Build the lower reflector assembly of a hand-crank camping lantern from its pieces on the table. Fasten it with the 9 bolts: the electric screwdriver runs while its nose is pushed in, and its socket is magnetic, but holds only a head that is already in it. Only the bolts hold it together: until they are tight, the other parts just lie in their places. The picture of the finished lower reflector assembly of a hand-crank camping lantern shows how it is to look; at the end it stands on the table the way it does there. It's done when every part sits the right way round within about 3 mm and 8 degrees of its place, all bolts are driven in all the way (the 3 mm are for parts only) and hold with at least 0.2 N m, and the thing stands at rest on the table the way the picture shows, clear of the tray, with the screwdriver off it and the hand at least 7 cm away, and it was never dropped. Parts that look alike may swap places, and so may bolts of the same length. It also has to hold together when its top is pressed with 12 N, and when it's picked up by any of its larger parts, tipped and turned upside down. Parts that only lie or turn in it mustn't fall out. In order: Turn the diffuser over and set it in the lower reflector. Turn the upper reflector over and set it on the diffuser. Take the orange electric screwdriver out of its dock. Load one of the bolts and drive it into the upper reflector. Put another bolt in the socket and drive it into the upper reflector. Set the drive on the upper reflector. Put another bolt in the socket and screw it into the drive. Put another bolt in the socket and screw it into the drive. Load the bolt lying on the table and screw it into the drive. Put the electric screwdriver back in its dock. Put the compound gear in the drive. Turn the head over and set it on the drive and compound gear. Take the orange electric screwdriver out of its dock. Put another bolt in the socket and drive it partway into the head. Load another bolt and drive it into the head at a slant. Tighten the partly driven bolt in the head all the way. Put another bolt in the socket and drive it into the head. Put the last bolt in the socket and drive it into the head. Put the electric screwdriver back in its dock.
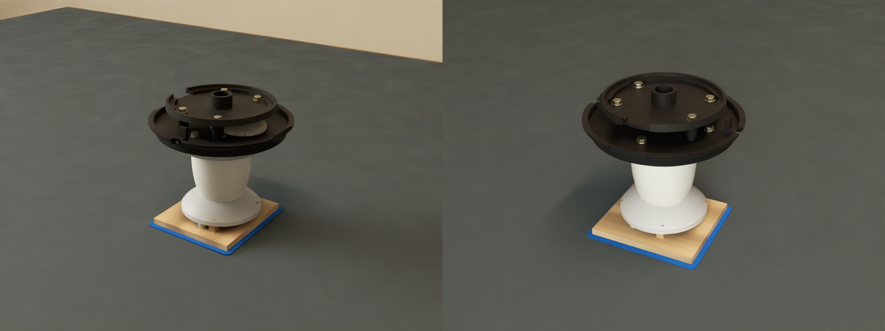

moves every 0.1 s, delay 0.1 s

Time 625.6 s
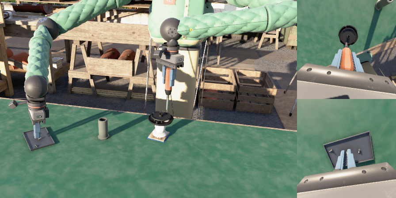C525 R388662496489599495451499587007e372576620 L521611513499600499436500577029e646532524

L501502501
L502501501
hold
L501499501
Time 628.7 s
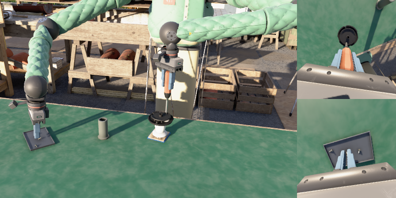C525 R388662496489599495451499587007e372576621 L521613513499600499436500577029e646534524

hold
L501499501
hold
hold
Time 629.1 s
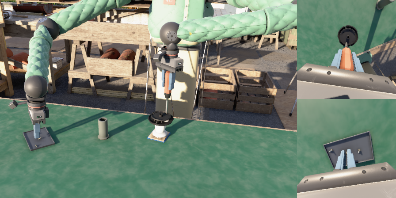C525 R388662496489599495451499587007e372576620 L521614513499600499436500577029e646534524

hold
L502498501
hold
hold
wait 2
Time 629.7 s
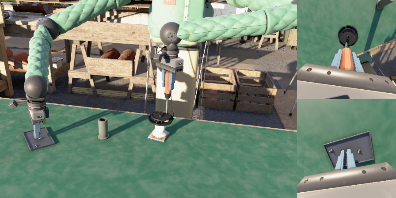C525 R388662496489599495451499587007e372576621 L521614513499600499436500577029e646534524

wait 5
L501499499
L501500498
L502500499
L503499501
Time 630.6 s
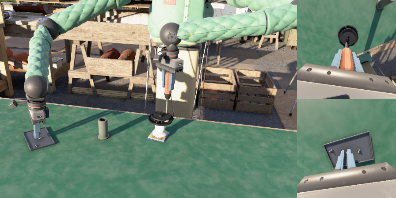C525 R388662496489599495451499587007e372576620 L521614512499600500436499577029e646535524

L502499503
L501498503
L499498502
Le492500497
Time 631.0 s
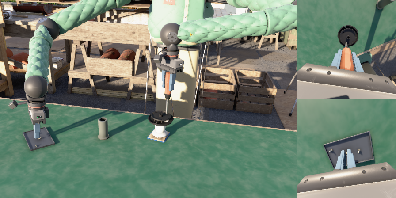C525 R389662496489599495451499587007e372576620 L521614513499600499436500577029e646535524

Re507501491 L500498500
L501498499
L502499499
L503499500
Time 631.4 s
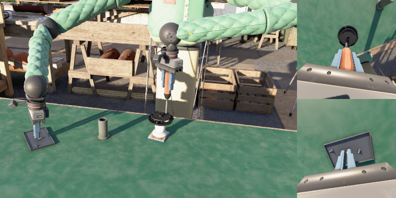C525 R388662496489599495451499587007e373575620 L521614512499600500436500577029e646533524

L502498501
L501499502
hold
L500498501
